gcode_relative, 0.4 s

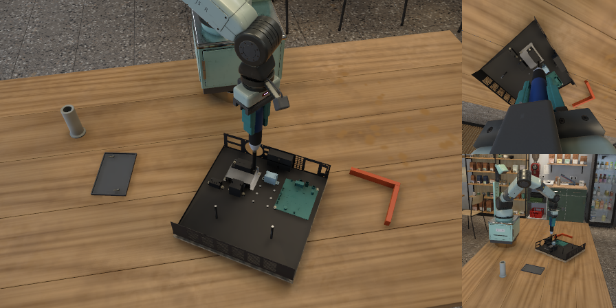R 411 -22 225, 0 0 -100, -54 84 0, 32. Camera 1050 -164 892, -64 8 -76, 15 99 -2

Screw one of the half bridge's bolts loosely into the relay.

G91 G1 X0.6 Y-1.1 Z2.9 A0.0 B-0.4 C0.0 S0.9
